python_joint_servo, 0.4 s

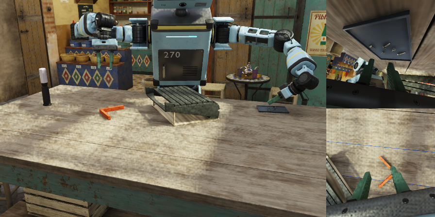R joints 126 72 -83 115 88 -91 43, 485 -371 255, 26 0 -97, 0 -100 0, 44. L joints 113 66 -120 67 137 -96 38, 378 463 45, -52 -57 -64, 74 -67 -1, 30. Torso joints 395. Base. Camera 1846 -86 498, -95 -1 -32, -1 100 -1
right.servo_j([2.198, 1.250, -1.457, 2.007, 1.538, -1.588, 0.751])
right.gripper.move(0.044)
left.servo_j([1.974, 1.146, -2.103, 1.176, 2.384, -1.675, 0.663])
left.gripper.move(0.030)
torso.move(0.395)
base.move(0.000, 0.000, 0.000)

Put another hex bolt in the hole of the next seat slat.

left.servo_j([1.953, 1.144, -2.100, 1.181, 2.388, -1.652, 0.663])
left.gripper.move(0.013)
